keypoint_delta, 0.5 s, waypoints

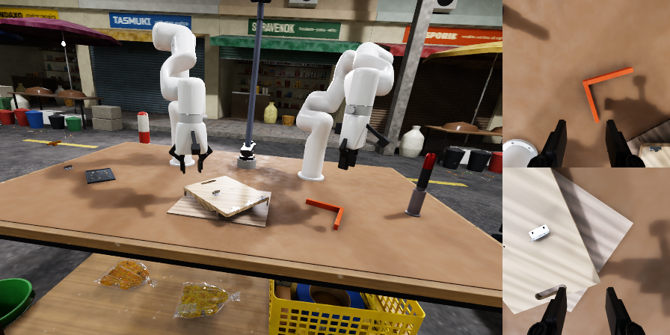R -188 264 764, 0 100 0, -93 0 -37, 46. L 332 201 735, 0 100 0, -70 0 -71, 46. Camera 391, 2 32 95, 100 -7 0

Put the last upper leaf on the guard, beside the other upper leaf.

R361483548503499462497499539 L500500500
